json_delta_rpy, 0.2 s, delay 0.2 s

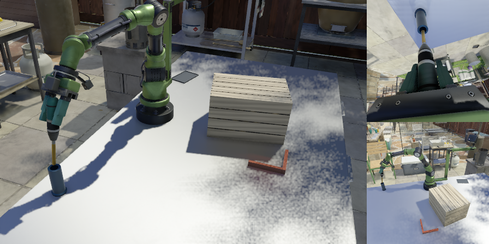R -77 -543 258, -6 -60 -80, 99 -13 3, 39. Camera 542 -1176 745, -28 81 -51, 94 34 3

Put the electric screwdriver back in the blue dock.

{"arm": {"position": {"x": -1.4, "y": -9.5, "z": -20.9}, "rotation": {"roll": 3.0, "pitch": -0.5, "yaw": 0.0}, "grip": 0.00}}
